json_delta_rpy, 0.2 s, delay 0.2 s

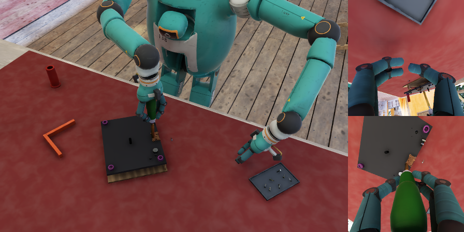R 517 104 186, 0 1 -100, -93 36 0, 19, tips 0 -18 145, 12 20 146, -12 15 146. L 441 410 46, 13 -48 -86, 96 -15 23, 8, tips 0 13 129, 12 -12 131, -12 -12 131. Base. Camera 1147 494 918, -64 -31 -70, -44 90 1

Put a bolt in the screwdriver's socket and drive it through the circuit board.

{"right": {"grip": 0.03}, "left": {"position": {"x": 2.8, "y": 37.2, "z": -6.5}, "rotation": {"roll": 10.3, "pitch": 3.1, "yaw": 4.9}}}
